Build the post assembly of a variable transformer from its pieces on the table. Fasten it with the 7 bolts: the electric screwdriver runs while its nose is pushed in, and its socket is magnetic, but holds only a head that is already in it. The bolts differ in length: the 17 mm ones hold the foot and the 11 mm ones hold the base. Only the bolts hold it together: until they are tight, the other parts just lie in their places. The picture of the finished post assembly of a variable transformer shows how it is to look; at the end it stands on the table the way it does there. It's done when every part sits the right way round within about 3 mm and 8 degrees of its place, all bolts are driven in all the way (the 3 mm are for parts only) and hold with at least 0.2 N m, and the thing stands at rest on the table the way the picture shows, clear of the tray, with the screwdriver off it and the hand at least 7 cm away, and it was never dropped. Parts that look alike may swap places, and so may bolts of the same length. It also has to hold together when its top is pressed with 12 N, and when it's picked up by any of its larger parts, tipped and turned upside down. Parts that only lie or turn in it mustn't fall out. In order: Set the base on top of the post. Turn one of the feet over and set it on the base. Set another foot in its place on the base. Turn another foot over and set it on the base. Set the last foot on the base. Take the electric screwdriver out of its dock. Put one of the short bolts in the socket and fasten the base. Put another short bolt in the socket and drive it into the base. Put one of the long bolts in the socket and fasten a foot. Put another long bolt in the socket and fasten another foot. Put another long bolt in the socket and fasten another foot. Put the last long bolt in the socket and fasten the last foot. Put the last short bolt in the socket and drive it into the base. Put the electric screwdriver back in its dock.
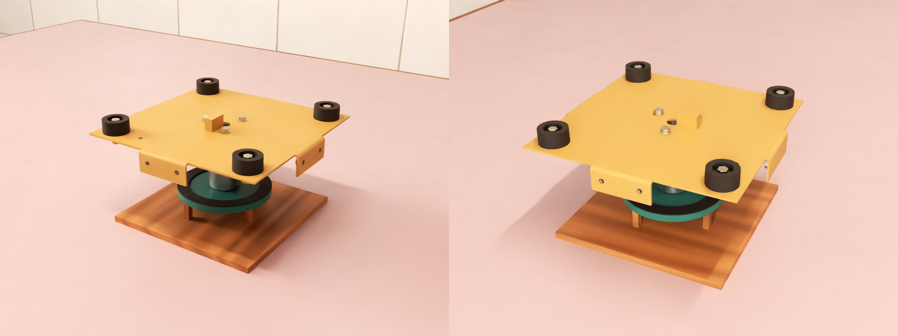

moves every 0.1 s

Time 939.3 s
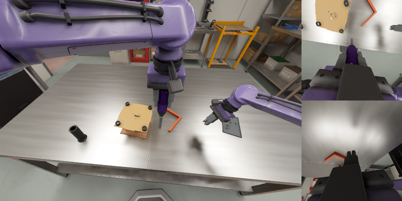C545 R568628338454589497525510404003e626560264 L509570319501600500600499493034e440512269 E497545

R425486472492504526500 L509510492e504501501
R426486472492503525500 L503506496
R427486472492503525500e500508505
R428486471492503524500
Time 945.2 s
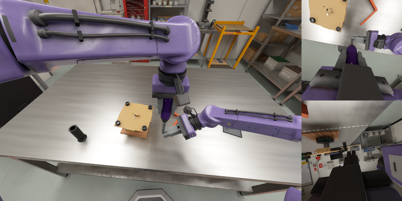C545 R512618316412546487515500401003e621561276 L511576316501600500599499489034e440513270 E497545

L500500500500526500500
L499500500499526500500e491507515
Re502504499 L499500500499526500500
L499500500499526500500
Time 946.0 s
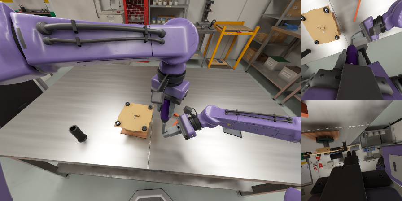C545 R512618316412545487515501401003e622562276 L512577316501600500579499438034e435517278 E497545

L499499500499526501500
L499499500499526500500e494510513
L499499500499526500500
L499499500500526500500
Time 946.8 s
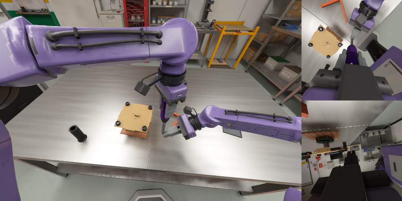C545 R512618316412546487515501401002e622562276 L512577316500600499536499407034e433522284 E497545

L499500500500507500500
L498500500500505500500
hold
hold
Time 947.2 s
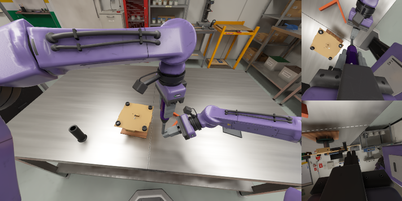C545 R512618316412546487515500401003e622562276 L511577316501600499530499404034e432523285 E497545

hold
L500500499500500501500
hold
hold
hold
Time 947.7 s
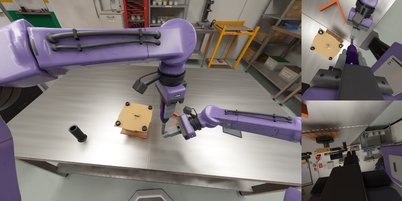C545 R512618316412546487515501401003e622562276 L511577316501600499529499404034e432523285 E497545

hold
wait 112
R500499500500500501514
R500500500500500500511
L499499500
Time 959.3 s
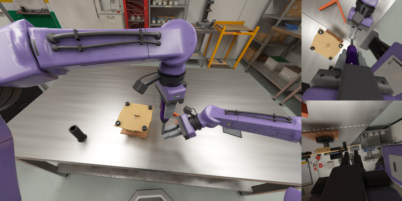C545 R512618316412545487515501401014e622562276 L511577316500600499529499404034e432523285 E497545

R504501500 L497496500
R510500501 L494492499e493500500
R524501504502500499500 L485488502
R540501508504499497500 L475484508
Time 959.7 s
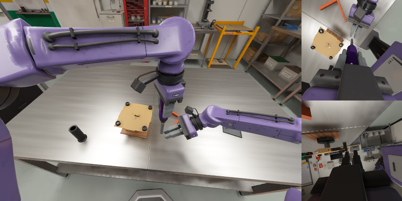C545 R514619317412546487515501401014e623563274 L510576316500600499529499404034e431523285 E497545

R554504513508497492500 L465484519
R564506519512495487496 L457485530
R570509523515493483500 L453490539
R574511525517491480500e509513477 L451494544e474513507
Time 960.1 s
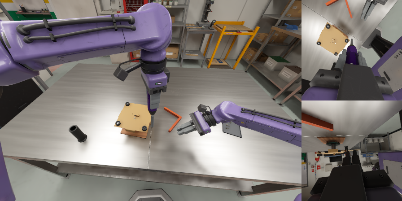C545 R532620322418556490519510402009e627567264 L498572323500600499529499404034e423524284 E497545

R576512525517490478500 L452500546
R577513525517489477500 L453504548
R576513526517488476500 L456509548
R575513527517487476500 L459513546
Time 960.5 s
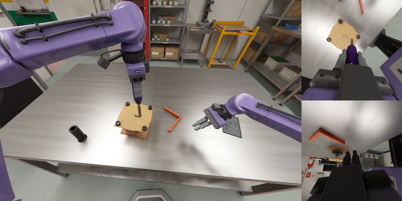C545 R555624330433574494533522408009e629570259 L484573338501600499529499404034e417529287 E497545

R574512527516486475500 L465518539
R575512527515485474500 L473521531e489519511
R576511527514484474500 L482520521
R577511527513483473500 L489517512
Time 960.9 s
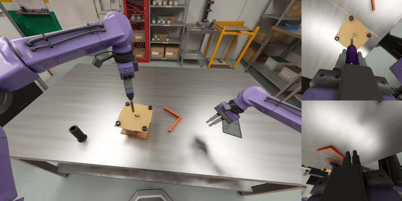C545 R577628338455589499552526419009e629569259 L474579348500600499529499404034e414534291 E497545

R578512528512482473500 L494511506
R579512528512482473500e496493510
R577513527510482473500
R575515527509483473500
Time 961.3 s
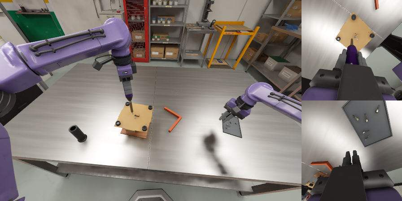C545 R601631347480598505572518433009e628566262 L473582350500600499529499404034e413536292 E497545

R567517524507485476500
R556519521505487479500
R541519515504490484500
R526516510503493489500
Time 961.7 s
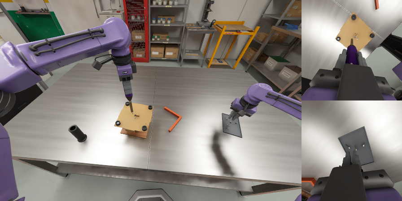C545 R619637353501600509583504445009e626563266 L473581350500600499529499404034e413536292 E497545

R514511505
hold
L500499499
R501501500
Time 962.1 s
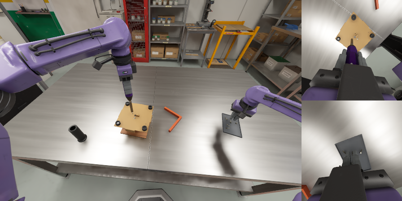C545 R622640355506599511585501448009e626564268 L473581350500600499529499404034e413536292 E497545

hold
hold
hold
hold
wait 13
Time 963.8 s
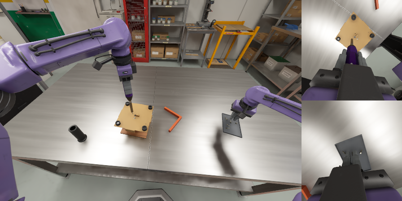C545 R622640355506599511585501448009e626564267 L473581350500600499529499404034e413536292 E497545

hold
hold
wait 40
R500501500
R500502499
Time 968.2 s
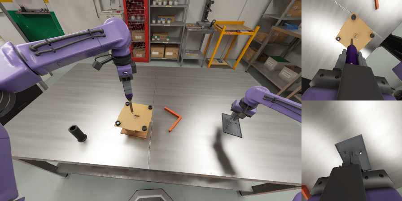C545 R622640355506599511585501448009e626564268 L473581350500600499529499404034e413536292 E497545

R499504499
R499506499
R500507499
R500507500
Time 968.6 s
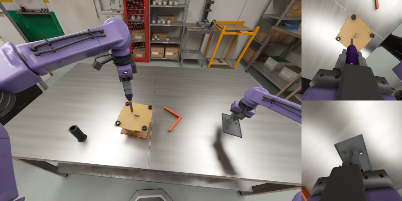C545 R622642354506599511585501448009e626564268 L473581350500600499529499404034e413536292 E497545

R500507500
R500508499
R500508499
R500507499
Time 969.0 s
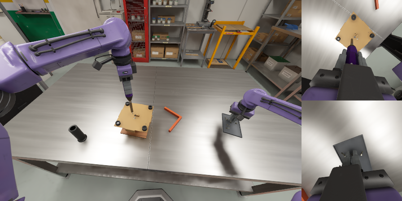C545 R622644354506599511585501448009e626564268 L473581350500600499529499404034e413536292 E497545

R500505499
R500503499
R500502500
hold
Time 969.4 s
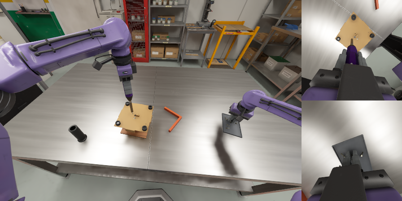C545 R622646354506599511585501448009e626564269 L473581350500600499529499404034e413536292 E497545

R500501500
hold
hold
hold
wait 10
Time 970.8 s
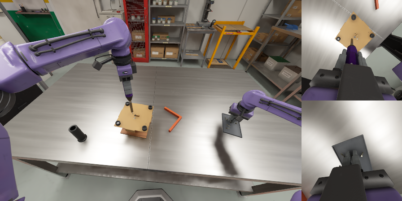C545 R622646354506599511585501448009e626564269 L473581350500600499529499404034e413536292 E497545

hold
hold
hold
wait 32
L500500500
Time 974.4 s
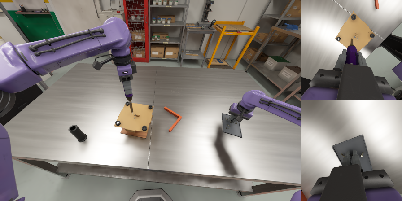C545 R622646354506599511585501448009e626564269 L473581350500600499529499404034e413536292 E497545

L501502500
L501503500
L501503500
L500503500
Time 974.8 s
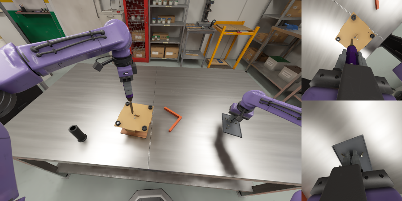C545 R622646354506599511585501448009e626564269 L473583350500600499529499404034e413536292 E497545

L500503500
L500503500
L500503500
L500503500
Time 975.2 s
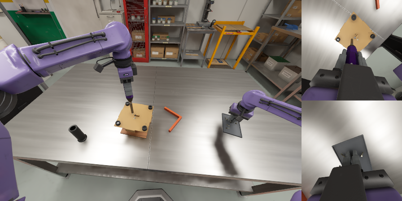C545 R622646354506599511585501448009e626564269 L473584350500600499529499404034e412537292 E497545

L500503499
L500503499
L500502500
L500502500
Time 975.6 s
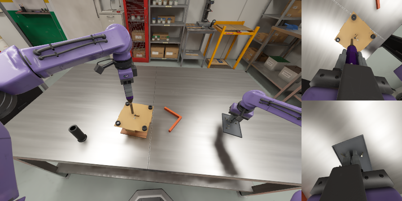C545 R622646354506599511585501448009e626564269 L473585350500600499529499404034e412537292 E497545

L499502500
L500503500
R500500500 L500499500
hold
hold
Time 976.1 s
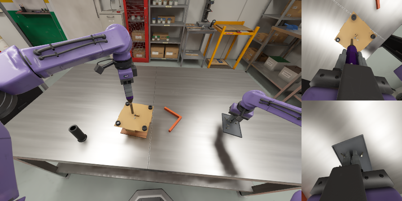C545 R622646354506599511585501448009e626564269 L473585350500600499529499404034e412537292 E497545

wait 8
L499500500
L499502500
L499503499
L499505499
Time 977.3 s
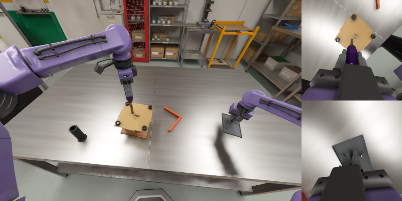C545 R622646355506599511585501448009e625564269 L473585350500600499529499404034e412537292 E497545

L499506499
L500506500
hold
L500505500
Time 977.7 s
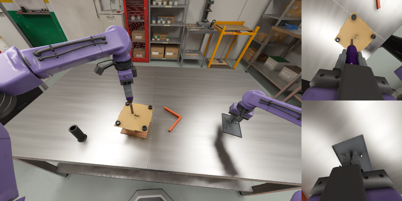C545 R622646355506599511585501448009e625564269 L473586350501600500529500404034e411537293 E497545

hold
hold
L499505500
hold
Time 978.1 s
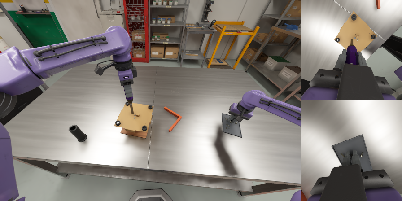C545 R622646355506599511585501448009e625564269 L473586350501600500529500404034e411538293 E497545

hold
hold
L500505500
hold
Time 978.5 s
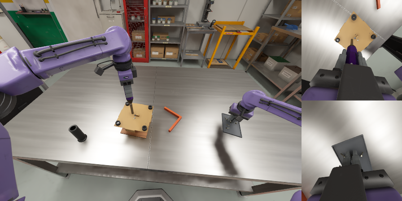C545 R622646355506599511585501448009e625564269 L473586350501600500529500404034e411538293 E497545

L500505500
hold
hold
hold
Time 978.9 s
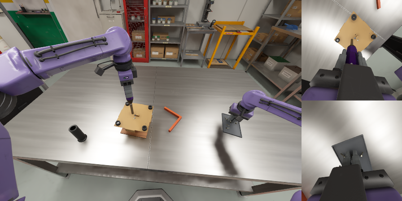C545 R622646355506599511585501448009e625564269 L473587350500600500529500404034e411538293 E497545

L500505501
hold
hold
hold
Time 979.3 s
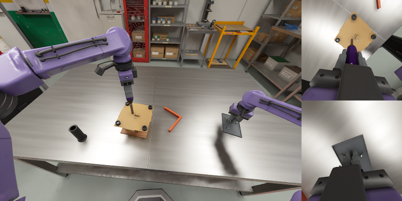C545 R622646355506599511585501448009e625564269 L473587351500600499529499404034e412538293 E497545

L500505500
hold
hold
hold
